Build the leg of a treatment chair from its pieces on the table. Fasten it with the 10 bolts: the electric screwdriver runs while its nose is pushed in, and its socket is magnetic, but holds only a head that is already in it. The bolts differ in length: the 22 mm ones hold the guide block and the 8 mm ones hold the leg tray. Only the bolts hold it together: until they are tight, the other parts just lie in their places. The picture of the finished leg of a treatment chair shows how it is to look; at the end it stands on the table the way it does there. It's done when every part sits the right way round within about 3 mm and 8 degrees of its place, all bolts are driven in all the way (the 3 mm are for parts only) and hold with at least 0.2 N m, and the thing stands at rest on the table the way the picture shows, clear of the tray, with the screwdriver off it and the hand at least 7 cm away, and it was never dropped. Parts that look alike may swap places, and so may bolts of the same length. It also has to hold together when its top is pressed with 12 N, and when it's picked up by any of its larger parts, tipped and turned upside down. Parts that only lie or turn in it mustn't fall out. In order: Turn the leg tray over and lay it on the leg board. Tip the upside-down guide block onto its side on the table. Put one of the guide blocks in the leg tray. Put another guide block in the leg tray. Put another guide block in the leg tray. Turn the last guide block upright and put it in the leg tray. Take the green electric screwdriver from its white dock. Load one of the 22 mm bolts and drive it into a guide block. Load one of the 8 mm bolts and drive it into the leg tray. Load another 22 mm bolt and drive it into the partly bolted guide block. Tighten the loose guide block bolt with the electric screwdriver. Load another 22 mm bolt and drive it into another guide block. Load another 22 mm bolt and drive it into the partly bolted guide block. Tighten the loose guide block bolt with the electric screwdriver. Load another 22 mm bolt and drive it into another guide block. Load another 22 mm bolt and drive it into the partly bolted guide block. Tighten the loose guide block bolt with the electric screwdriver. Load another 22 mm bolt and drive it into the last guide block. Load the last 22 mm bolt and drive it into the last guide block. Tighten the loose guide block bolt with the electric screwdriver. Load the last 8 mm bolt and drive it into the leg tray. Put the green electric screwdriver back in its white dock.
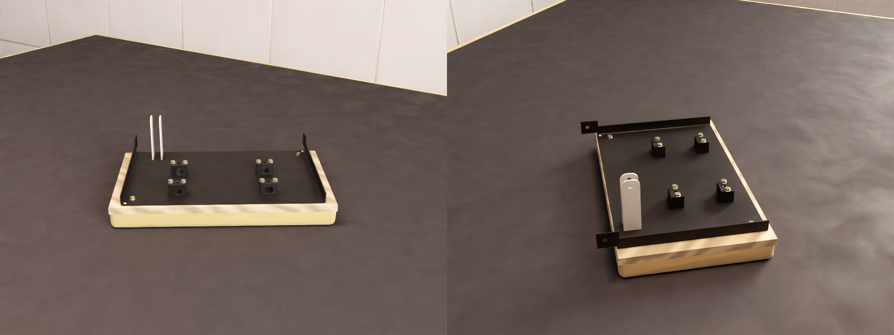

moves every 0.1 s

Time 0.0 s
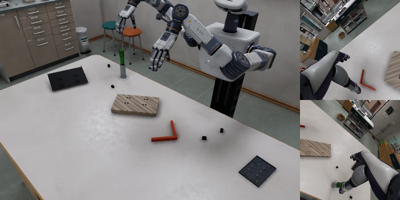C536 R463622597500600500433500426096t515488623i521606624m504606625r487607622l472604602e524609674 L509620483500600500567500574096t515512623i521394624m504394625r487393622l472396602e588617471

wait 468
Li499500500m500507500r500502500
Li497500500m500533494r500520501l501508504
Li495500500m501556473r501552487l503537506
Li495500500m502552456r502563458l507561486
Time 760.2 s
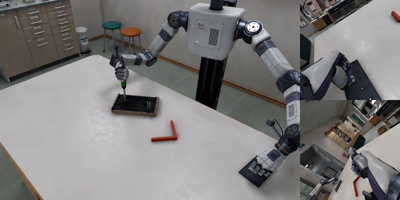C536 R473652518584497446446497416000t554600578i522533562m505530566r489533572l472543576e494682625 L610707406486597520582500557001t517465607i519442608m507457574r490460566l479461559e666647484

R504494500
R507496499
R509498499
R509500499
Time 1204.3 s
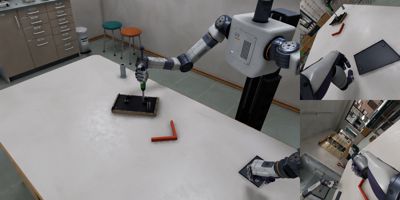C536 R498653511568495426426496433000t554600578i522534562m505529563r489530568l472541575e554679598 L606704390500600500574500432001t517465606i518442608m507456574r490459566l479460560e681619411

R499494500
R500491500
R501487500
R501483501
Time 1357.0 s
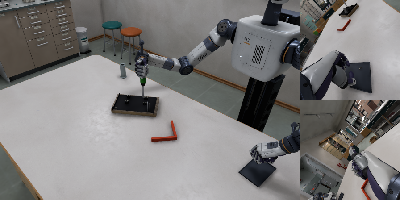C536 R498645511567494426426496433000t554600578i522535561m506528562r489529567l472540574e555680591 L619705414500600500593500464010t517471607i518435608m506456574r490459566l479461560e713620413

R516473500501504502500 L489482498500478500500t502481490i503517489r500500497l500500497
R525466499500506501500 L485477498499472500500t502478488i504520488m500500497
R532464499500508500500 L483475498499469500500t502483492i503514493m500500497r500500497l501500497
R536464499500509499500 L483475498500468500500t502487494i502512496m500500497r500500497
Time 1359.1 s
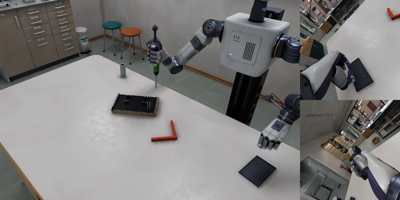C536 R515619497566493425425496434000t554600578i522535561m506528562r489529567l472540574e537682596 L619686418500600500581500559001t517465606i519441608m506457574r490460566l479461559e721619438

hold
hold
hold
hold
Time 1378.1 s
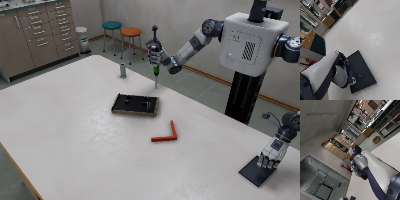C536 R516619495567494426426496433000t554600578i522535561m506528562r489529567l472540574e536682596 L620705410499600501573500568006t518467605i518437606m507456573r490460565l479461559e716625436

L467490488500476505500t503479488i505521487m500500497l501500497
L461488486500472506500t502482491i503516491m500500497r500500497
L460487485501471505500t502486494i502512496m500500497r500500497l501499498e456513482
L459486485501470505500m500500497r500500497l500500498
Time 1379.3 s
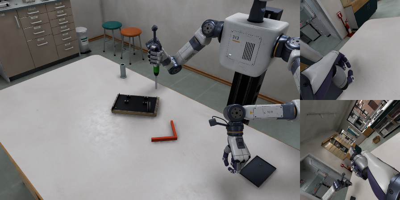C536 R515619495567494426426496433000t554600578i522535561m506528562r489529567l472540574e536682596 L573690393481598491465502594001t517465606i519441608m506456574r490460565l479461559e659638426

L462487487500472505500
L468490490500477504500
L477493493500483503500
L488495495
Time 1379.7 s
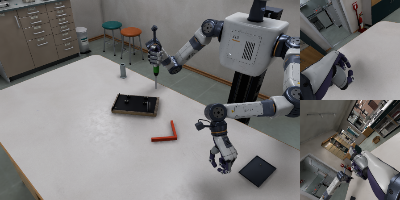C536 R515619495567494426426496433000t554600578i522535561m506528562r489529567l472540574e536682596 L561686389479597485440499580001t517465606i519441608m506456574r490460566l479461559e639636431

L496498498
hold
L500500500500500500500
hold
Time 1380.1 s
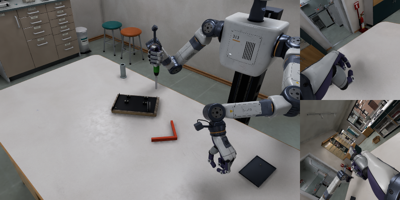C536 R516619495567494426426496433000t554600578i522535561m506528562r489529567l472540574e536682596 L561686388479597485439499579001t517465606i519441608m506456574r490460566l479461559e637636432

hold
B500499501
B500493509
B499484521
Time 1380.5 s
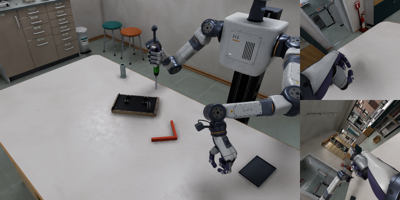C536 R516619494568494427427496432000t554600578i522535561m506528562r489529567l472540574e535682596 L563686388479597485438499578001t517465606i519441608m506456574r490460566l479461559e637636433

B499473535
B500464546
R498500501501500500500 L499500501 B498455557
B494449566
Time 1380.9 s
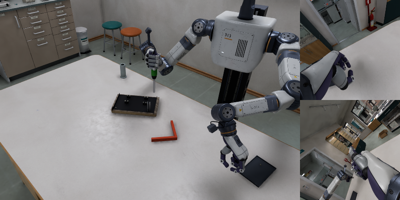C536 R514619488578494438438496422000t554600578i522535561m506528562r489529567l472540574e520682591 L576686390482597482427499568001t517465606i519441608m506456574r490460566l479461559e643636443

B492444572
B489441576
B485441576
B482443575
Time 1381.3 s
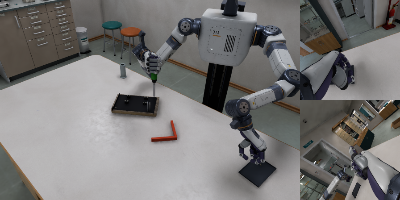C536 R516619482590494457457496410000t554600578i522535561m506528562r489529567l472540574e500682584 L599686400486597478414499551001t517465606i519441608m506456574r490460566l479461559e652636466

B480447572
B480454564
B481462556
B482470546
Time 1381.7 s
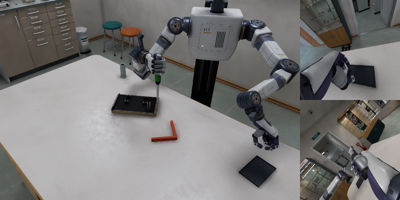C536 R522619481597494475474496403000t554600578i522535561m506528562r489529567l472540574e486682577 L618686416491597476406499534001t517465606i519441608m506456574r490460566l479461559e658636491

B486478535
B491486521
B496495509
hold
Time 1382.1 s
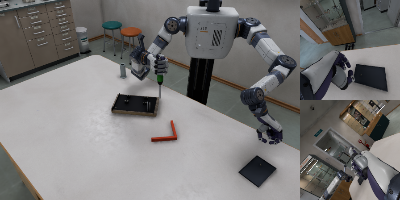C536 R524619482598494480480496402000t554600578i522535561m506528562r489529567l472540574e482682575 L624686422492597475404499529001t517465606i519441608m506456574r490460566l479461559e660636502

hold
R501499500
hold
hold
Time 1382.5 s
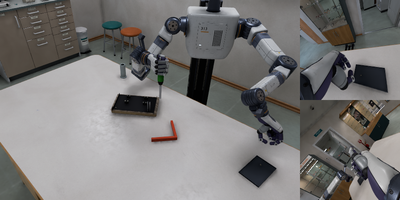C536 R525619481598494480479496402000t554600578i522535561m506528562r489529567l472540574e482681575 L624686421492597476404499529001t517465606i519441608m506456574r490460566l479461559e660636501

hold
hold
hold
hold
hold
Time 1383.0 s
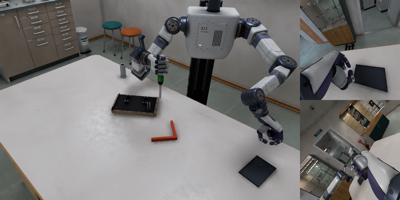C536 R525619481598494480479496402000t554600578i522535561m506528562r489529567l472540574e482681575 L624686421492597476404499529001t517465606i519441608m506456574r490460566l479461559e660636501

hold
hold
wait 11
R501499500 L501504500
L501512500
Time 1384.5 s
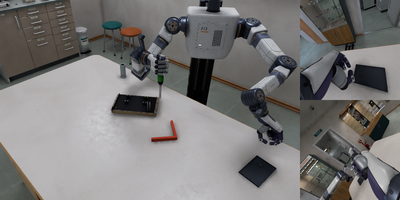C536 R525619481598494480479496402000t554600578i522535561m506528562r489529567l472540574e482681575 L624687421492597476404499529001t517465606i519441608m506456574r490460566l479461559e660636501

R502499499 L501523500
L500532499499499499500
L500536499
L500534500
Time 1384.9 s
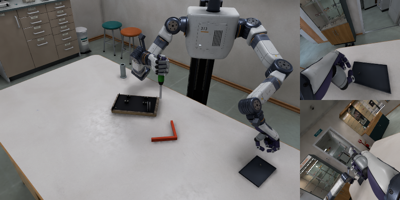C536 R525619481598494480480496402000t554600578i522535561m506528562r489529567l472540574e482681574 L624697421493597475404500528001t517465606i519441608m506456574r490460566l479461559e658642502

L500527500500500500500
L501520500
L500513500
L500506500
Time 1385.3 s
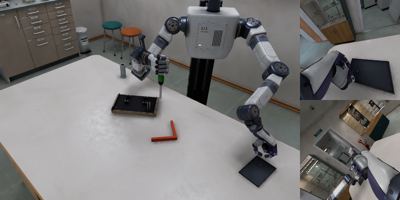C536 R525619481598494480480496402000t554600578i522535561m506528562r489529567l472540574e482681574 L624706421493597475404500528001t517465606i519441608m506456574r490460566l479461559e655646503

hold
hold
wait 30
L500502500
L500505499
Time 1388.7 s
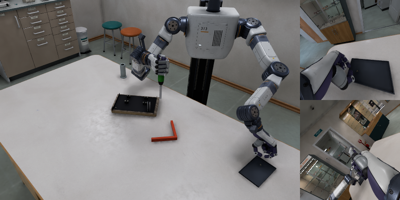C536 R525619481598494480480496402000t554600578i522535561m506528562r489529567l472540574e482681574 L624707421493597475404500528001t517465606i519441608m506456574r490460566l479461559e655646503

L499511497500499500500
L498516494500498500500
L498518494
L498515495500499500500
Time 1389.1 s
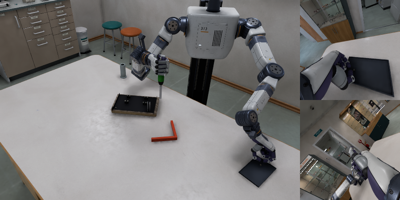C536 R525619481598494480479496402000t554600578i522535561m506528562r489529567l472540574e482681574 L624712419493597475403500526001t517465606i519441608m506456574r490460566l479461559e650648504

L499511497
L500507499e495499499
L500505500
L500503500
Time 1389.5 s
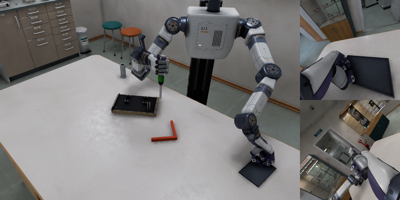C536 R525619481598494480480496402000t554600578i522535561m506528562r489529567l472540574e482681574 L624716418494597475403500526001t517465606i519441608m506456574r490460566l479461559e647648504

L500502500
hold
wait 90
L500501500
L500502500
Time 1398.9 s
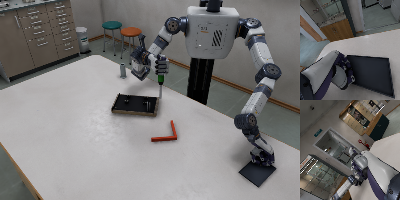C536 R525619481598494480480496402000t554600578i522535561m506528562r489529567l472540574e482681574 L624716418494597475403500526001t517465606i519441608m506456574r490460566l479461559e647648504

L500502500
L500502500
L500503500t500496500i500505500
hold
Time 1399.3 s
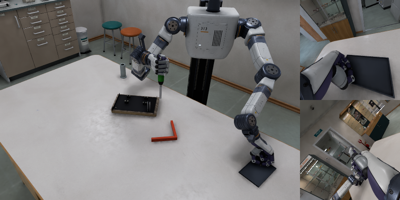C536 R525618481598494480479496402000t554600578i522535561m506528562r489529567l472540574e482681574 L624717418494597475403500526000t517463606i519444608m506456574r490460566l479461559e646648504

hold
L500502500i501504500
Lt500498501
hold
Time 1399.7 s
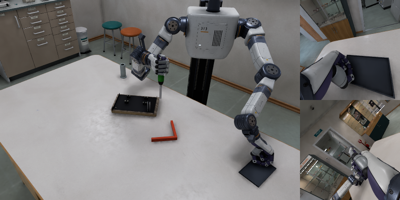C536 R525619481598494480480496402000t554600578i522535561m506528562r489529567l472540574e482681574 L624717418494597475403500526000t518461606i519447608m506457574r490460566l479461559e646648504

Lt500501500i499500500
L500503500i500501499m500500499r500500499l500500499
Lm500500498
Lr500500498l500500498
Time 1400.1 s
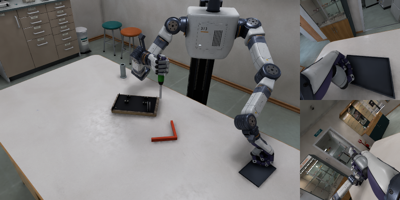C536 R525619481598494480480496402000t554600578i522535561m506528562r489529567l472540574e482681574 L624717418494597475403500525000t518461605i519448607m506456573r490460565l479461559e646649504

hold
Lm500500499
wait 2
L499499500t500498499i500502499m500500498r499499499l500499499
L499495500t500497499i500503499m500500497r500500497l501499498
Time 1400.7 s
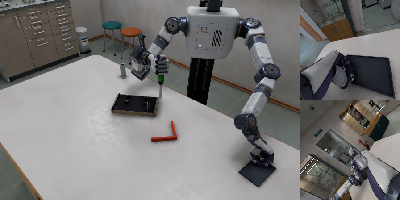C536 R525619481598494480479496402000t554600578i522535561m506528562r489529567l472540574e482681574 L624717418494597475403500526000t518461605i519448607m506456571r490460563l478460557e646649504

L500489500m500500497
L501484500m500500497r500500497l501499498
L501486500t501496498i501504498m500500497r500500497l500500498
Lm500500497l500500498
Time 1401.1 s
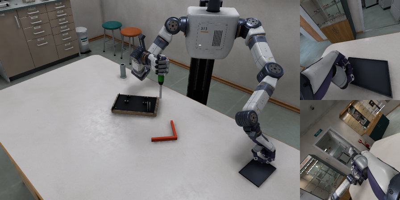C536 R525618481598494480480496402000t554600578i522535561m506528562r489529567l472540574e482681574 L624712418493597475403500526000t518461606i519448608m506456567r490460560l479460554e649647503

R500500500 Lm500500497r500499497l500500498
L500500500m500500497l500499498
Lm500499498
Lt500496498m500499498r499499499l500499499
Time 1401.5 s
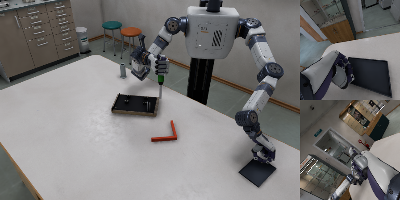C536 R525619481598494480479496402000t554600578i522535561m506528562r489529567l472540574e482681574 L624712418493597475403500526000t518461606i520448608m506456564r490459557l479459552e649647503

Ll500499499
hold
Lr500499499
hold
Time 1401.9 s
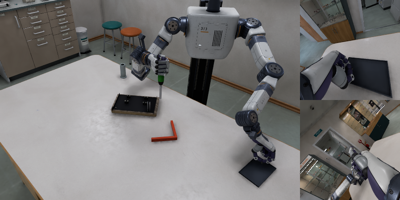C536 R525619481598494480479496402000t554600578i522535561m506528562r489529567l472540574e482681574 L624712418494597475403500526000t518461606i520448608m506455563r490458557l478458551e649647503

Lr500499499
R500500497500500500500 L499497501
R500501491500501499500 L495491503499502501500
R500502482501502497500 L490483504498505503500
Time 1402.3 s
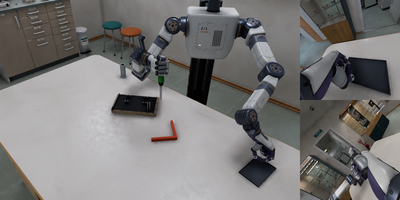C536 R525619479598493479479496402000t554600578i522535561m506528562r489529567l472540574e483682573 L622709419492596475404500527000t518461606i520448608m506455562r490457556l478458551e650646503

R500504473503502494500 L486477506498508504500
R501505465504503492500 L481472508497510505500
R500506459504504491500 L477470511497511505500e521490500
R500507457504505491500 L475469512496512505500
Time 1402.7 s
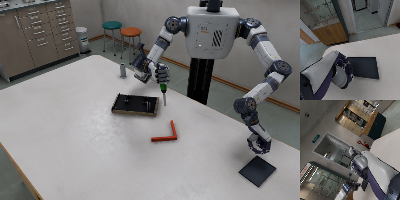C536 R525621465595483475475504403000t554600578i522535561m506528562r489529567l472540574e487682566 L614699422483595472408495540000t518461606i520448608m506455562r490457556l478458551e658644503

R500508457505505490500 L475469514496513505500
R501508460505505490500 L476471515495513506500
R502508463505505490500 L477474516495513506500
R503508466505505489500 L476478517495513505500
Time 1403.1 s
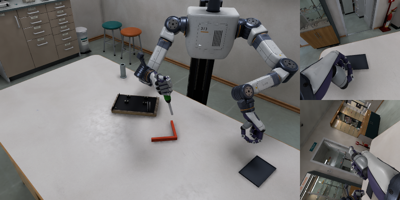C536 R525623451591473469471512405000t554600578i522535561m506528562r489529567l472540574e494682557 L606689427473591470416492554000t518461606i520448608m506455562r490457556l478458551e665641504

R503508468506505488500 L476480518495513505500e513496503
R503509472506505488500 L477484520494512506500
R504508477506505488500 L478488522494511506500
R506509483506506487500 L479494524494511506500
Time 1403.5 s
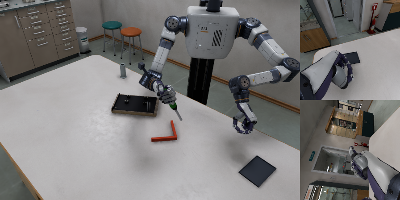C536 R526626439583461461469524408000t554600578i522535561m506528562r489529567l472540574e502682552 L596682434461587469426492567000t518461606i520448608m506455562r490457556l478458551e670641505

R506508489506506487500 L479497525494511507500
R507509494507506487500 L480501526494511507500e513507507
R507509499507505487500e515510507 L480504528494512507500
R509509504506505487500e512511511 L481506529493512507500
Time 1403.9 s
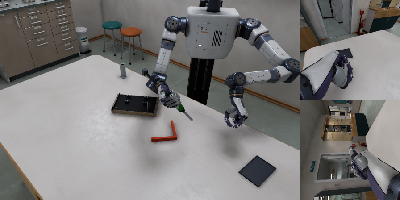C536 R528630436571449451467539414000t554600578i522535561m506528562r489529567l472540574e509686552 L587682446448579469440492579000t518461606i520448608m506455562r490457556l478458551e674644508

R510509508506505487500e514512514 L481509530493511507500
R512509512506505487500e520514516 L482510530493510507500
R514510513506505488500e524514517 L481510530493510507500
R515511513504504490500e523512516 L482508526494509506500
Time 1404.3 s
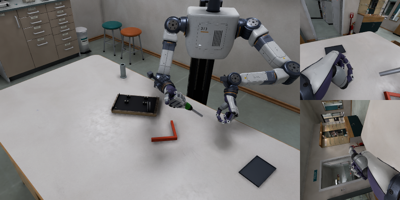C536 R532634440558443442469550419000t554600578i522535561m506528562r489529567l472540574e516690558 L579685457437571469452495588000t518461606i520448608m506455562r490457556l478458551e678649512

R515511510503503493500e517509514 L483505520496507505500t501496499
R513510507502501496500 L486502514497505503500
R510508504501500498500e502504508 L490499507498503502500
R507505503 L494497502
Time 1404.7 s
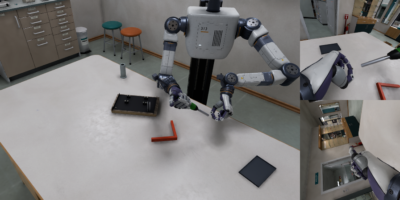C536 R537638442554441440470553420000t554600578i522535561m506528562r489529567l472540574e520693563 L574686462432567471457497590000t518460606i520448608m506455562r490457556l478458551e677653514

L497497500
hold
hold
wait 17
L499499500
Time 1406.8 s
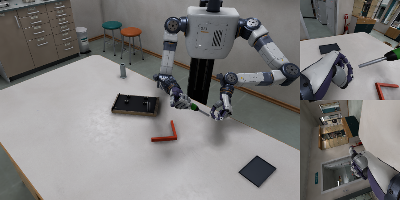C536 R537638442554441441470553420000t554600578i522535561m506528562r489529567l472540574e520694563 L573685462432567471458496591000t518460606i520448608m506455562r490457556l478458551e677653513

L494496499
L490492497500501501500
L489492497
L493494498
